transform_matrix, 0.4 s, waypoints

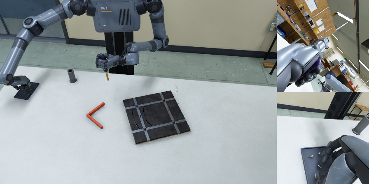R 320 -619 27, -16 -15 -98, -55 83 -4, 2, tips 18 33 108, 25 60 109, 6 44 75, -13 40 67. L 370 -128 287, -33 -93 17, -94 32 -8, 0, tips 68 -95 79, 25 -48 85, 6 -41 77, -13 -42 76. Base. Camera 1411 43 1087, -69 5 -73, 7 100 0
right matrix: -0.819 -0.552 -0.159 0.320 -0.532 0.833 -0.152 -0.619 0.216 -0.039 -0.975 0.027; gripper: 0.002; thumb: 0.018 0.033 0.108; index: 0.025 0.060 0.109; middle: 0.006 0.044 0.075; ring: -0.013 0.040 0.067
left matrix: -0.018 -0.944 -0.330 0.370 0.186 0.321 -0.928 -0.128 0.982 -0.078 0.170 0.287; gripper: 0.000; thumb: 0.068 -0.095 0.079; index: 0.025 -0.048 0.085; middle: 0.006 -0.041 0.077; ring: -0.013 -0.042 0.076
base: 0.000 0.000 0.000

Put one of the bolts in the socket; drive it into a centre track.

right matrix: -0.819 -0.551 -0.162 0.318 -0.530 0.834 -0.156 -0.619 0.220 -0.042 -0.975 0.019; gripper: 0.001
left matrix: -0.019 -0.944 -0.330 0.370 0.183 0.321 -0.929 -0.128 0.983 -0.078 0.167 0.288; thumb: 0.067 -0.095 0.079; index: 0.025 -0.049 0.082; middle: 0.006 -0.041 0.073; ring: -0.013 -0.043 0.073
